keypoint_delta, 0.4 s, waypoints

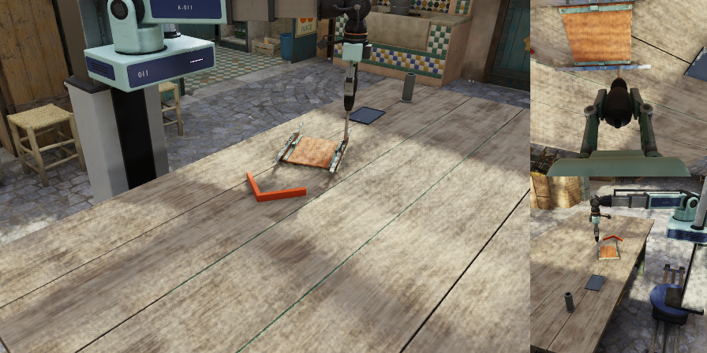R 246 405 1228, -1 100 -2, 33 2 94, 37. Base. Camera 610, 0 50 87, 100 0 0

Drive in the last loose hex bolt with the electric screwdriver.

R500503501512500534488498464 B500500500
